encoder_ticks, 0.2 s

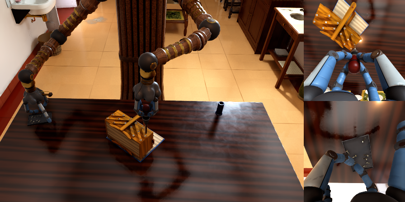R joints 94 46 -88 86 46 -88 36, 504 -661 812, 0 0 -100, 70 -71 0, 7, tips 0 -14 162, 144 0 159, 0 13 162, -145 0 158. L joints 20 85 -90 74 85 -86 8, 803 41 1108, 2 -2 -100, -70 72 -3, 28, tips 0 23 178, 23 0 177, 1 -24 178, -24 0 178. Torso joints 470. Base. Camera 1720 48 1982, -75 2 -66, 1 100 2
3122,2573,1047,3024,2573,1042,2462,7,0,-14,162,144,0,159,0,13,162,-145,0,158,2280,3016,1022,2887,3017,1064,2134,28,0,23,178,23,0,177,1,-24,178,-24,0,178,470,0,0,2048

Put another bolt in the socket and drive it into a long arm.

3127,2579,1038,3028,2578,1046,2435,8,0,-14,163,146,0,158,1,14,163,-147,0,158,2320,3026,1023,2949,3026,1055,2150,13,-1,-5,160,-15,0,151,0,19,146,14,-2,152,468,0,0,2048
